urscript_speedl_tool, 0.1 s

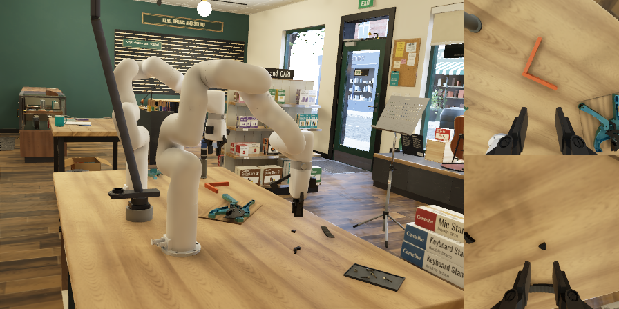R 261 441 1491, 0 100 -1, -4 1 100, 32. L -67 332 2036, 0 100 0, 81 0 -58, 41. Camera 1293, 1 17 99, 100 -6 0

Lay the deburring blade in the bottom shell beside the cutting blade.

speedl(in_tool([0.029, 0.001, 0.131, 0.00, 0.00, 0.00]), a=5) # right
rq_move(155) # right
speedl(in_tool([0.000, 0.000, 0.000, 0.00, 0.00, 0.00]), a=5) # left
rq_move(139) # left
